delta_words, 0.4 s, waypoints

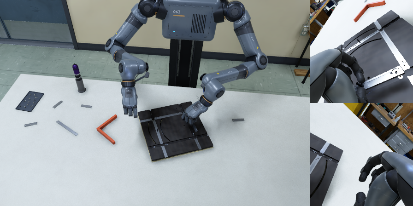R -104 943 824, 0 100 -1, 3 -1 -100, 9, tips 17 28 107, 26 65 109, 6 44 75, -13 40 67. L 180 1034 850, 1 100 0, 90 -1 43, 2, tips 17 -32 108, 25 -56 109, 6 -44 71, -13 -41 63. Base. Camera 1087, 0 73 69, 100 0 0

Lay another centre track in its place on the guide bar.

R right 0 open 1t500500499i500500500m500500500r500500500 L left 5 down 12 cw 1 close 2t500499499i500501499m500500500r500500500 B500500500
